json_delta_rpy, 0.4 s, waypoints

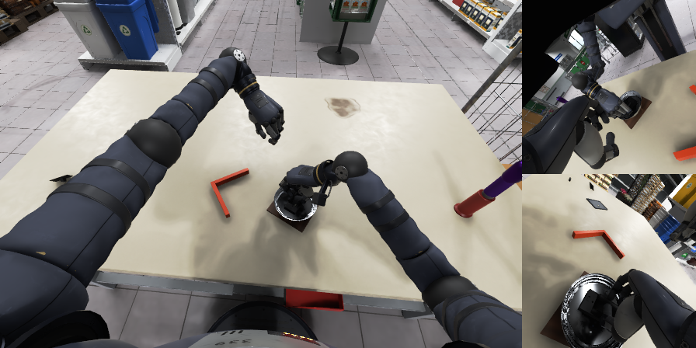R 478 -71 783, -5 3 -100, 54 84 -1, 1, tips 19 34 107, 19 57 107, 7 44 65, -10 42 57, -22 41 52. L 583 13 913, -7 -24 -97, 75 63 -21, 8, tips 17 -30 106, 18 -64 108, 6 -43 74, -10 -40 66, -21 -39 59. Base. Camera 124 5 1358, 60 4 -80, 7 -100 0

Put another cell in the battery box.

{"right": {"position": {"x": 0.6, "y": -0.1, "z": -1.0}, "grip": 0.09, "thumb": {"thumb_x": -1.0, "thumb_y": -3.9, "thumb_z": -0.1}, "index": {"index_x": -1.2, "index_y": 8.1, "index_z": 1.0}, "middle": {"middle_x": 0.0, "middle_y": 0.0, "middle_z": 6.0}, "ring": {"ring_x": 0.0, "ring_y": -2.0, "ring_z": 6.1}, "little": {"little_x": 0.0, "little_y": 0.0, "little_z": 3.0}}, "left": {"position": {"x": 0.5, "y": -0.2, "z": -0.2}, "thumb": {"thumb_x": 0.1, "thumb_y": 0.0, "thumb_z": 0.2}, "index": {"index_x": -0.1, "index_y": 0.1, "index_z": 0.0}, "middle": {"middle_x": -0.1, "middle_y": -0.1, "middle_z": 0.2}, "ring": {"ring_x": 0.0, "ring_y": 0.3, "ring_z": -0.6}, "little": {"little_x": -0.3, "little_y": 0.1, "little_z": -0.6}}}
